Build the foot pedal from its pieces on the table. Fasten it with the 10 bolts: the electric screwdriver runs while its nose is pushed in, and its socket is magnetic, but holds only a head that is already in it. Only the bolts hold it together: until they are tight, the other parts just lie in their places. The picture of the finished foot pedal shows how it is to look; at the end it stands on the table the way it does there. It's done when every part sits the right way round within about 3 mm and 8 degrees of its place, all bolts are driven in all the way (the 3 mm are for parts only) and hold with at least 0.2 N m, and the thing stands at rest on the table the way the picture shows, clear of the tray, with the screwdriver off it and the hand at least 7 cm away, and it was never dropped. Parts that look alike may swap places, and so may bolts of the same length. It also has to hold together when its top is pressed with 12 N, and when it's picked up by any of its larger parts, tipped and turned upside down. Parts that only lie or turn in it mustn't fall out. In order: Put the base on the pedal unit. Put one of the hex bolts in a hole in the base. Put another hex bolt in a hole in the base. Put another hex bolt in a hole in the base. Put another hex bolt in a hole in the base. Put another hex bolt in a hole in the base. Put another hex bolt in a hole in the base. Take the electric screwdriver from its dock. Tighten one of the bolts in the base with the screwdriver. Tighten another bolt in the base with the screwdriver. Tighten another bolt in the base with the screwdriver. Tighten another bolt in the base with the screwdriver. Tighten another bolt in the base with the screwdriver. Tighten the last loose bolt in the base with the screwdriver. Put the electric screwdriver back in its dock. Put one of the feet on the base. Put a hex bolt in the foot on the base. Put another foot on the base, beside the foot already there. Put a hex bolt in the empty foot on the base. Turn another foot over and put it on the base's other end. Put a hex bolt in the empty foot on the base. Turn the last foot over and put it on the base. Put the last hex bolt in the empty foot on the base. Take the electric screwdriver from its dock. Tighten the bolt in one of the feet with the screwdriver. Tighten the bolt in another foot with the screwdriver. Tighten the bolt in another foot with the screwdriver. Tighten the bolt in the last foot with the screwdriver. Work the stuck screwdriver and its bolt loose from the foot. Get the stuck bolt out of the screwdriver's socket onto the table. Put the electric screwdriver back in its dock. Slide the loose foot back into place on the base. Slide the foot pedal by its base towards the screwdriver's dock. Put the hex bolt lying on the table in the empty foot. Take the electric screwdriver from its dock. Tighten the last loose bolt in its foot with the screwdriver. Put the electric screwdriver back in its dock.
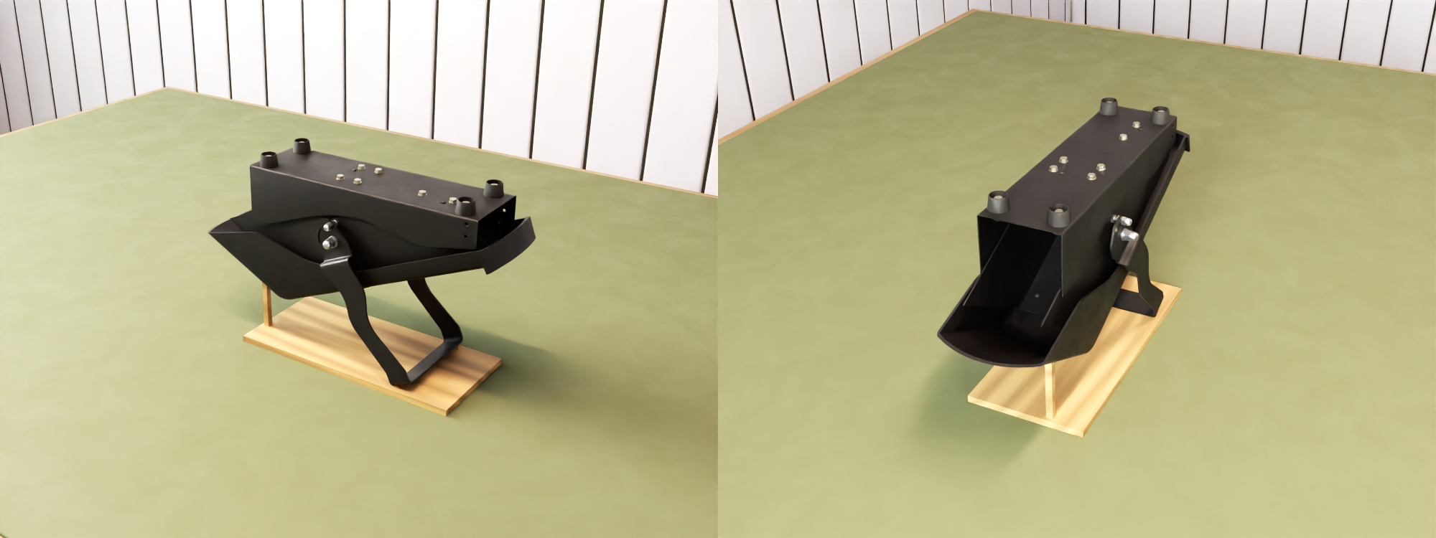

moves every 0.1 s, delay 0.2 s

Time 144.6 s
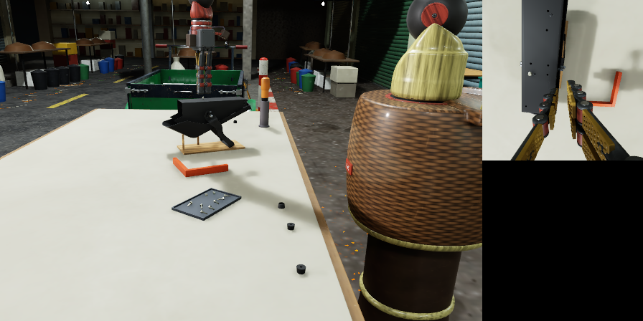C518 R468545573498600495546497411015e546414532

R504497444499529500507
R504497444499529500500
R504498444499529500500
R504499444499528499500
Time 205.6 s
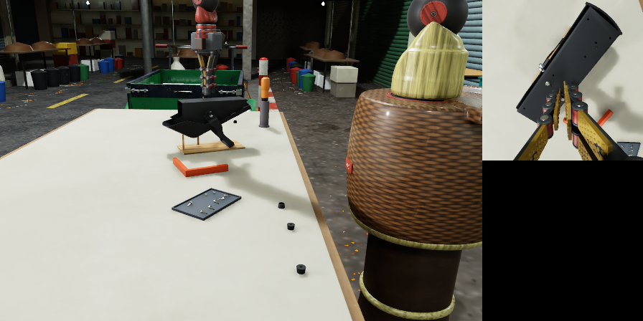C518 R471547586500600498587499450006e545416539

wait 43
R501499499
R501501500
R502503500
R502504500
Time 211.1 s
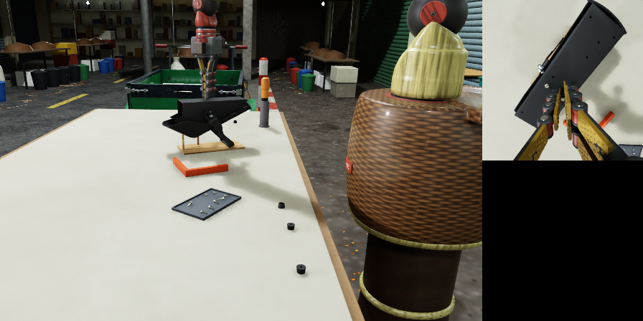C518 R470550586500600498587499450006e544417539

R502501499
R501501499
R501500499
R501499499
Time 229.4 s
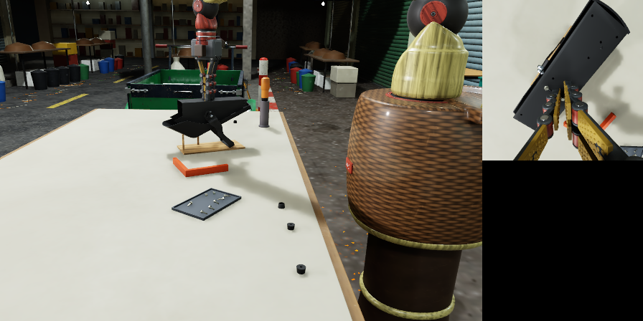C518 R470552586500600497587499450006e543418540

hold
hold
hold
R502498498
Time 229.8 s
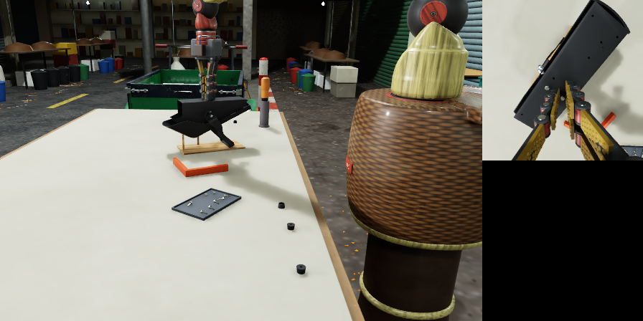C518 R470552586500600497587499450012e543418540

R502496498
R501492498
R501488497500501500500
R501485492500503500500
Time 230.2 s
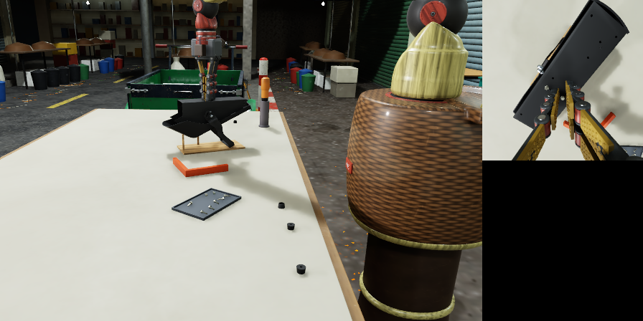C518 R470552586500600497587498450011e543418540

R502486484500506500500
R501489473500511500504
R502495461500516500500
R502501451500520500500
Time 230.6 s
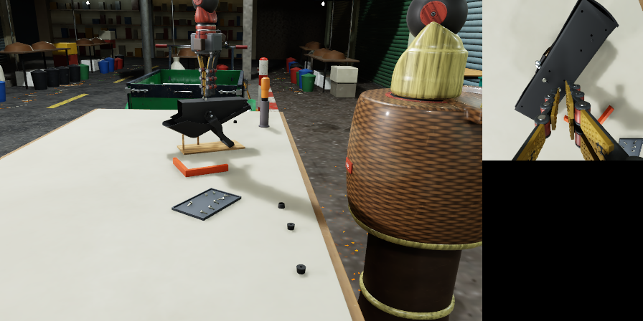C518 R471547582500600497584499446011e545415537

R502505447500522500500
R502507445500523500504
R502507444500523500496
R502507444500524500500
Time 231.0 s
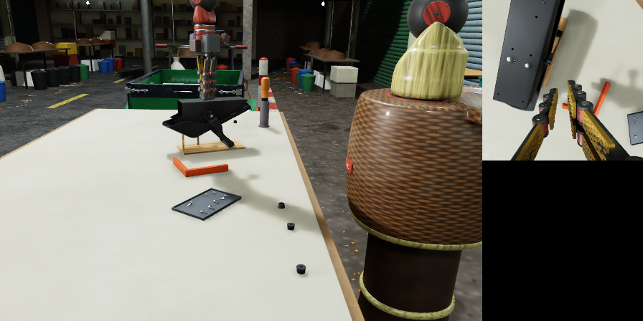C518 R471548563499600498566499424015e546411528

R502509445499524500500
R503511446499524500507
R504513447499523501514
R504514447499523501500
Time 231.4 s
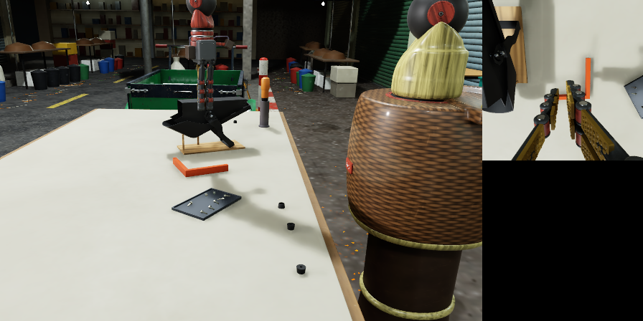C518 R472552542499600499538500407011e545409518

R504515447499523501500
R504518447499524500500
R504519448499524500495
R505521449499524500500
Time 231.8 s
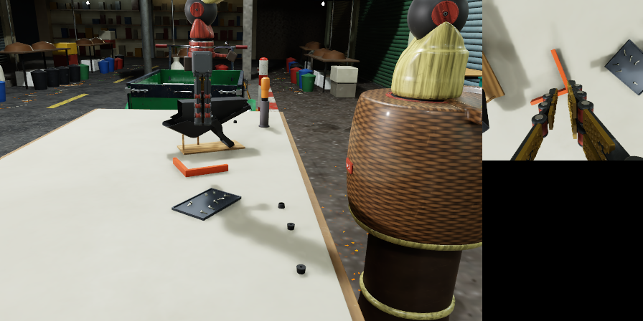C518 R474559520498600500506500400021e543409508

R507522450499523500500
R507522450499523500500
R507522451499524501500
R507522451499524501500
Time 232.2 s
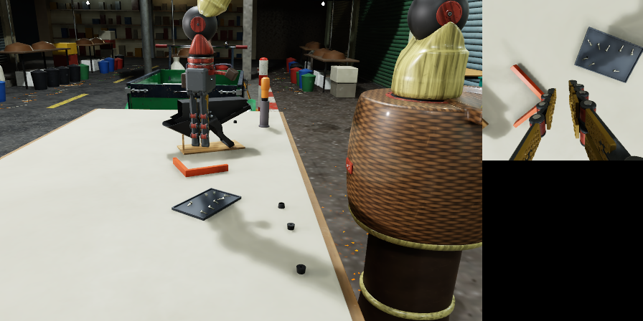C518 R476567499498600501474500404017e539413498

R506522452499523500500
R505521454499522500500
R505521459499520500500
R505518468499516501500
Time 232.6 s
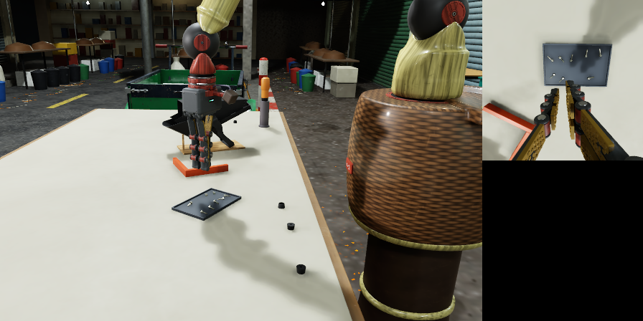C518 R478577479498600502444500417012e535418486

R505515479499511501500
R502509490499506501500
R501503497
hold
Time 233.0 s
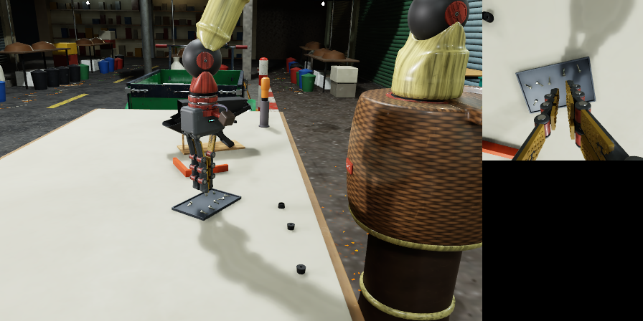C518 R480584467497600502429500430012e532424477

R501498501
hold
hold
hold
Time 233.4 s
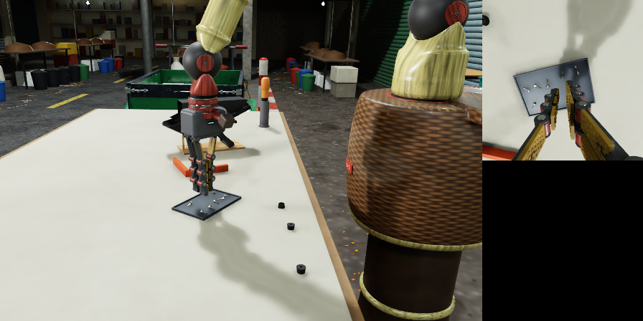C518 R480585466497600502428499431012e532425477

hold
hold
hold
hold
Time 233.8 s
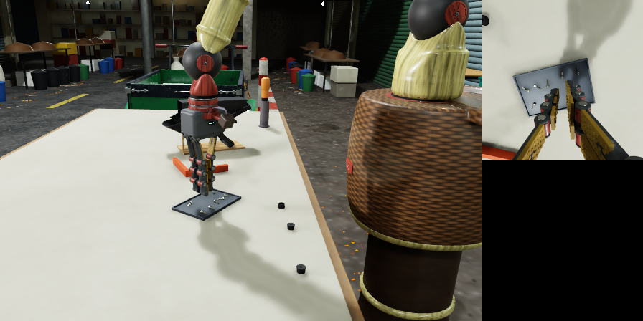C518 R480585466497600502428499430012e532425477

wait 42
R503502499500502500500
R506509497500505500500
R508514496500507500500
R507512496500507500500
R506509497500505500500
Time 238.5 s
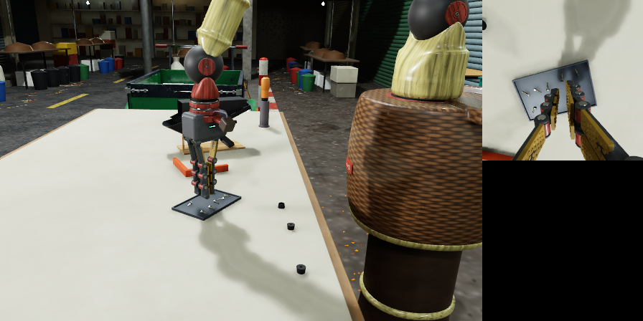C518 R481588465498600502425500433012e531426476

R504507498500503500500
R502506500
R500504501
R500503501
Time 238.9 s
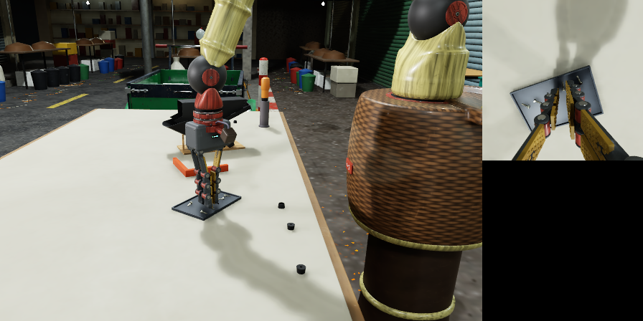C518 R483592464498600502421500438012e530429474

R501503501
hold
hold
R501499501
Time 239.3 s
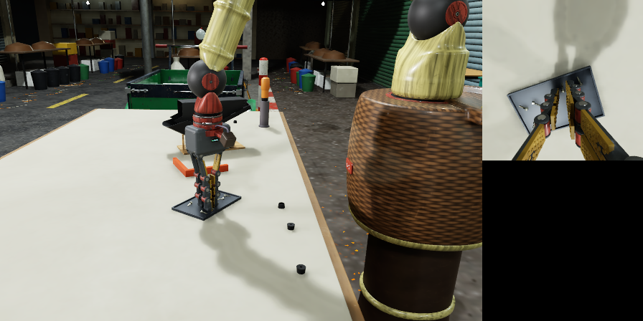C518 R483594464498600502421500438012e529431474

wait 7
R501499501500500500488
hold
hold
hold
hold
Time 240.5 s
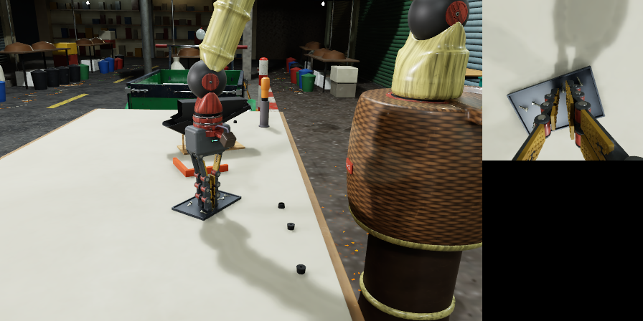C518 R483594464498600502421500438009e529431474

hold
hold
hold
hold
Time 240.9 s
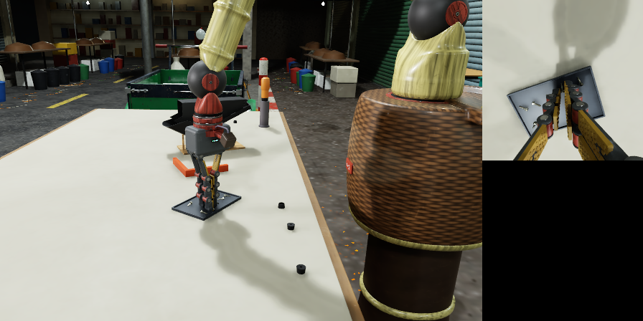C518 R483594464498600502421500438006e529431474

R501497500
R501495500
R501490501
R501487501
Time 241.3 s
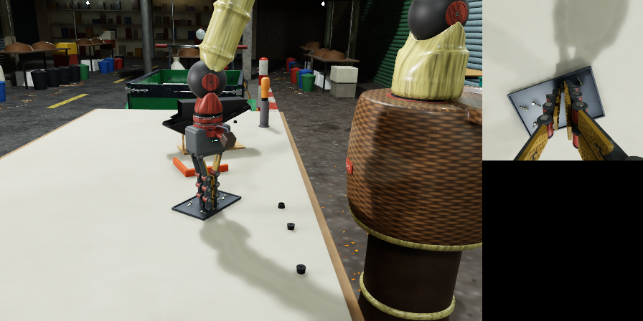C518 R483594464498600502421500438006e529431474

R501487501
R501489501
R501493501
hold
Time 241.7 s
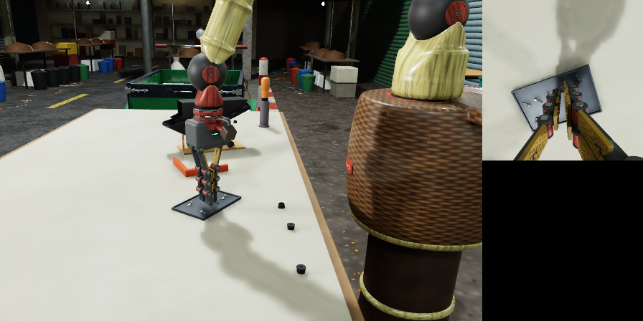C518 R483590464498600502421500438006e531428475

hold
hold
hold
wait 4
R501497502500499500500
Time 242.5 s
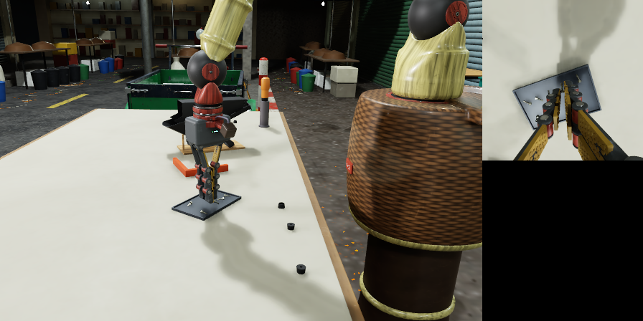C518 R483589464498600502421500438006e531427475

R501494508500495500500
R501492517499489500500
R502490530499481500500
R502491541500473500500
R502493549500467500500
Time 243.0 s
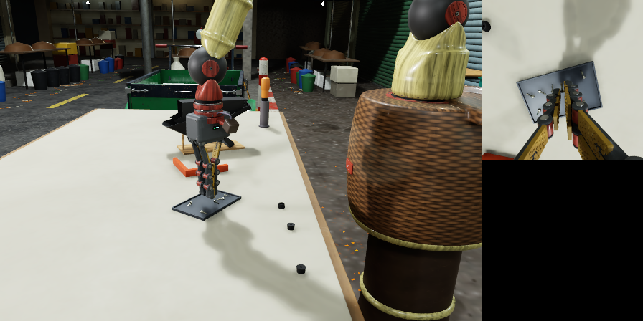C518 R483587468498600501428500431006e532426477

R501494553500463500500
R501495555500461500500
R502496556501460500500
R503497556501460500500
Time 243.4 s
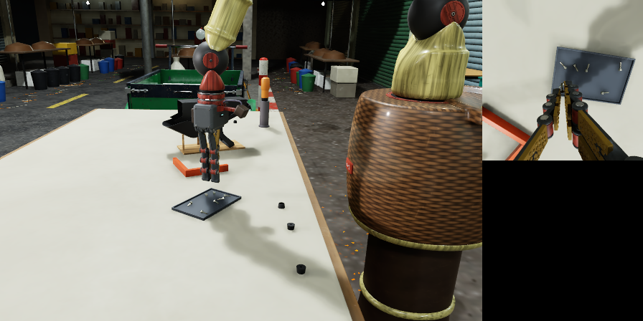C518 R483585488498600499466498406006e532423489

R503497556501461501500
R503499555501462500500
R503501551501465500500
R503504541501471500500
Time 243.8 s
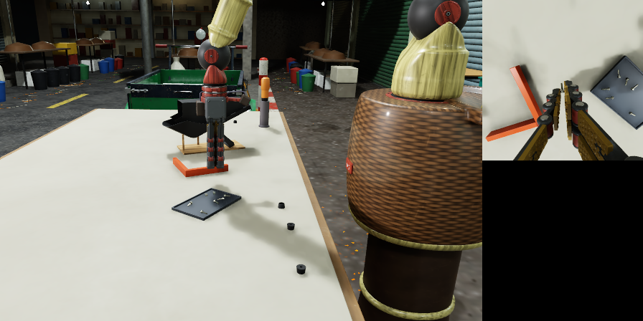C518 R483584511498600498520498402006e533422502

R502506530501479500500
R501508517501488500500
R501507508501494500500
hold
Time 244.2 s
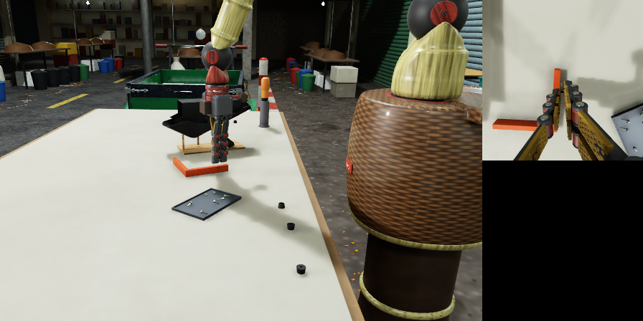C518 R483587526499600497553498415006e533424513

hold
hold
hold
hold
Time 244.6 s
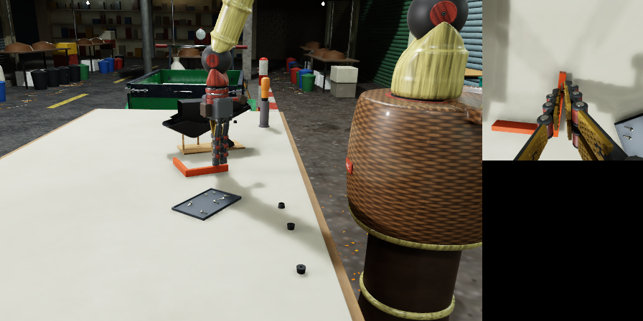C518 R483588527499600498556499417006e532426514

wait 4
R500500500500502500500
R500502500500506501500
R500503500499509501500
R500502500
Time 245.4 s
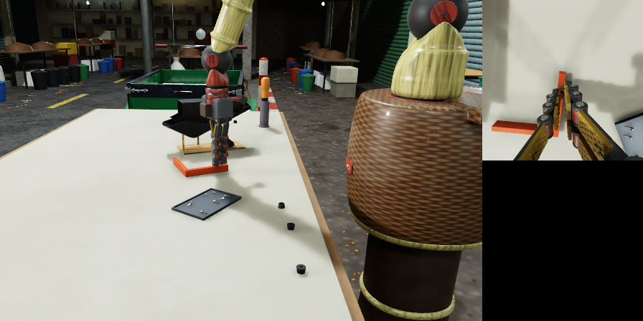C518 R482589527499600498555499416006e532426514

R500501501500503500500
hold
R501499500500500500514
R501499500500500500505
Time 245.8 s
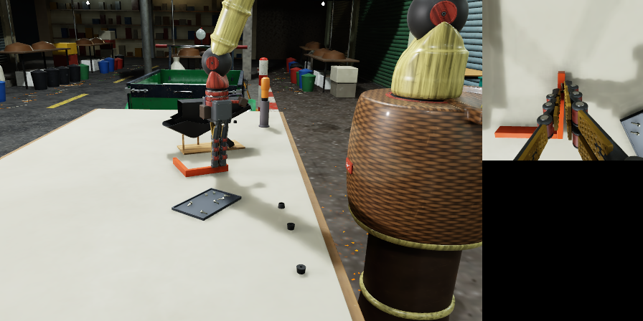C518 R482590527498600498548499412006e532427514

hold
hold
hold
hold
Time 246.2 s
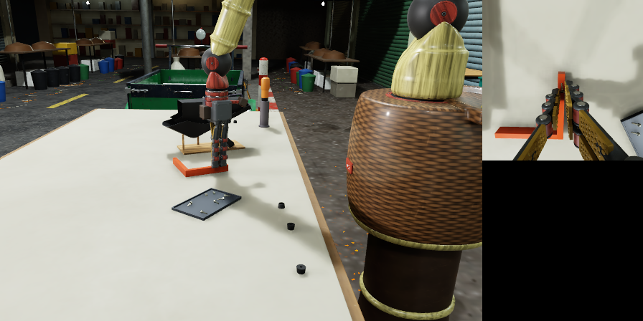C518 R482590527499600498548499412011e531427514

hold
hold
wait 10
R501498500
R501496499
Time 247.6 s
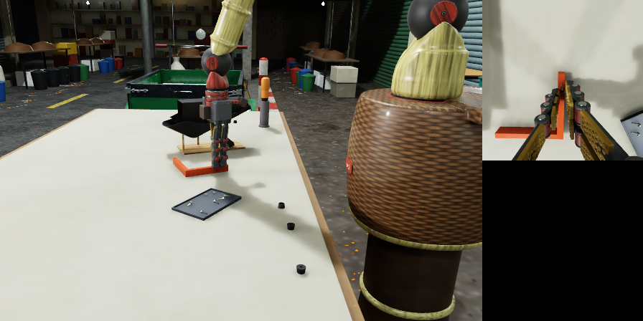C518 R482590527499600498548499412011e531427514

R501493499501499498505
R501492499504499493500
R501493500507498488500
R501495500510497482500
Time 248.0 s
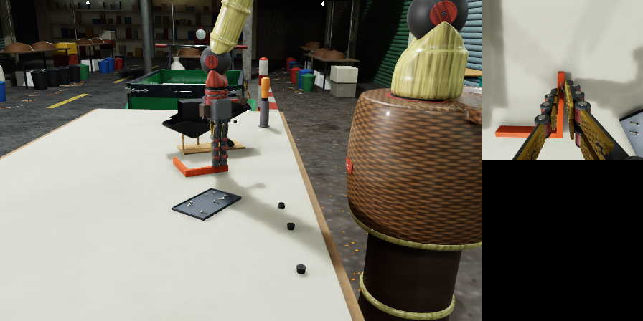C518 R482589527500600499548499413011e532426514

R501495500513496479505
R502496500515496477505
R502496500515496476505
R502497500516497476500
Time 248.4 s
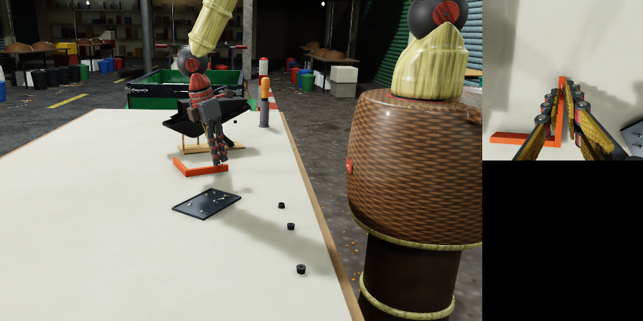C518 R483587527524596513552499414011e525431508

R501499499516497477497
R501501499516498477500
R500501499516499477500
R500502499516500477507
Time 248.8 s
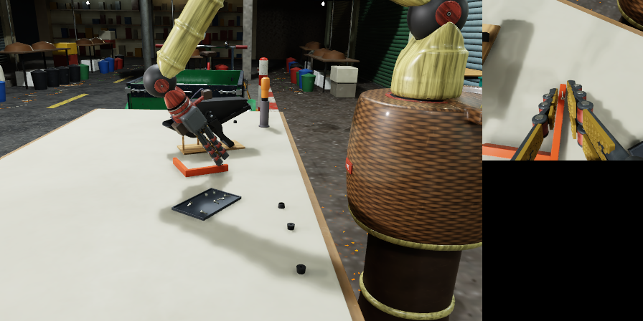C518 R483586527552579533555499416016e515447500

R500502498516500477500
R500503499515500477500
R500504499514500478500
R501505500512499482500
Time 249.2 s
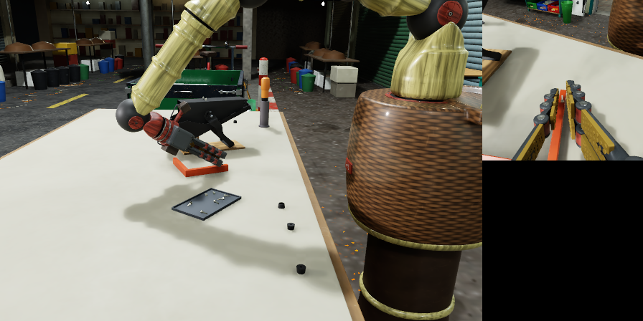C518 R482586526572551547554500416013e506472493

R502504500509499487500
R502502500505500493500
hold
R502499501
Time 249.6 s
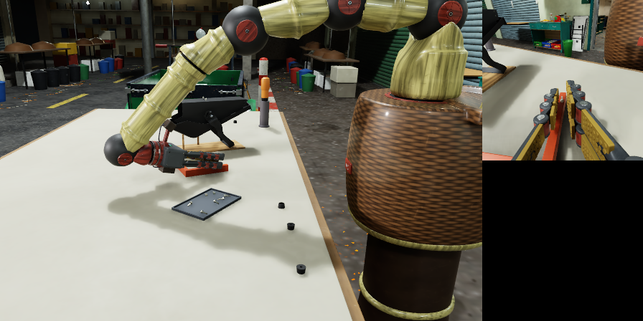C518 R481588525581527552554500416013e503498490

hold
hold
hold
hold
hold
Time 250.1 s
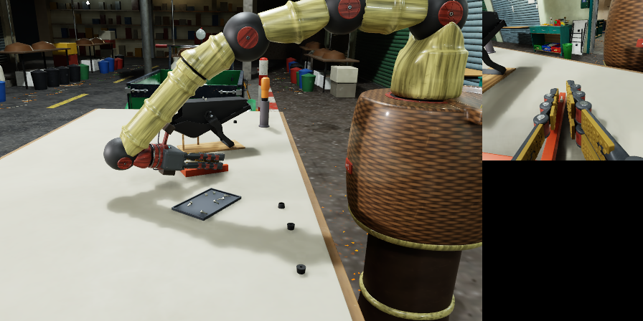C518 R481588525581525552554500416013e504502490

R502498501
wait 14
R502499501
R501500501
R501502502
R501502502
R502501502
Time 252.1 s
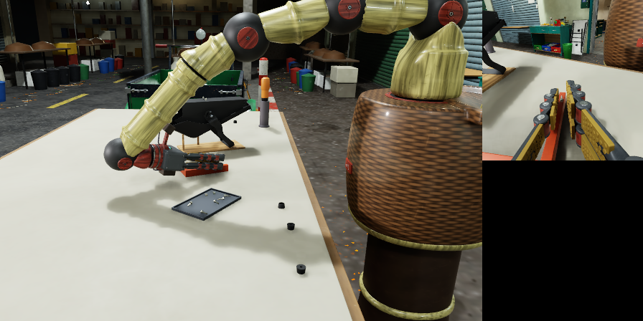C518 R481589525581525552554500416013e504502490

hold
R501499501500499500487
hold
hold
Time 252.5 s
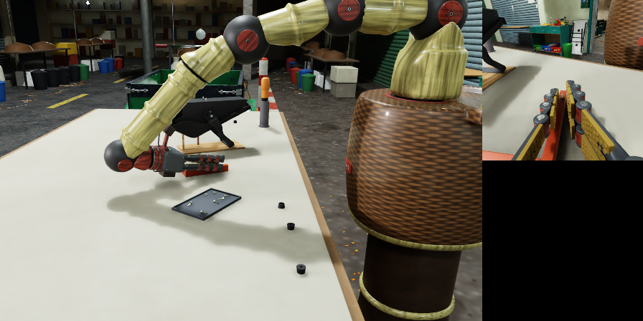C518 R481590526581525552554500416013e504503490

hold
hold
hold
hold
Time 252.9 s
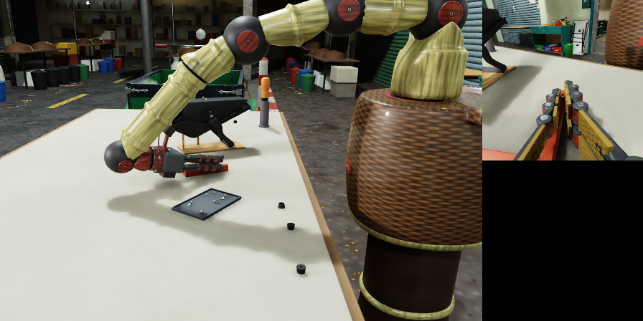C518 R481590526581525553555499416006e504504490

hold
hold
hold
hold
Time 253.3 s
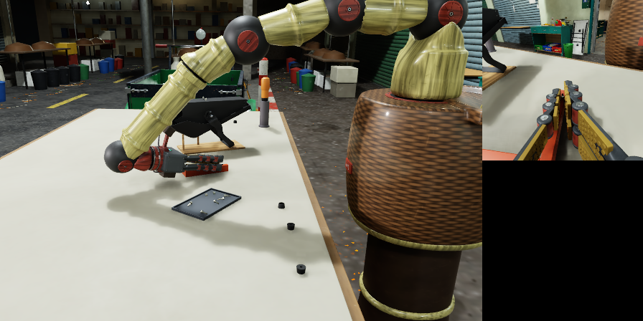C518 R481590526581525553555499416006e504504490

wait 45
R502498501
R502494501500500501500
R502488502
R501479505497500504500
R500472509494500508500
